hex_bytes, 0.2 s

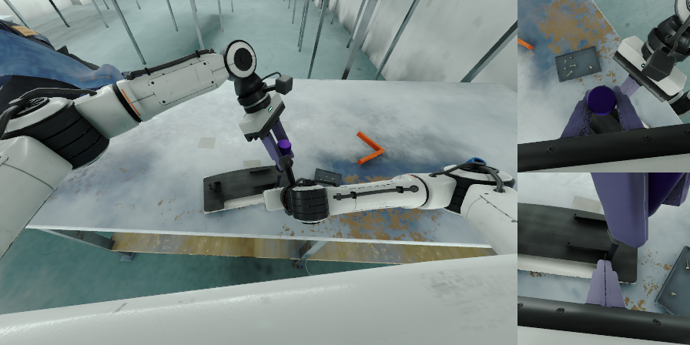R 62 499 287, -12 82 56, 98 0 20, 0. L 75 366 309, 46 86 -22, -44 0 -90, 37. Base. Head -6 54. Camera 533, 0 81 59, 100 0 0

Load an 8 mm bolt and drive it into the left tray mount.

800800800800800800FFF800800800800800800CA3800800800800800
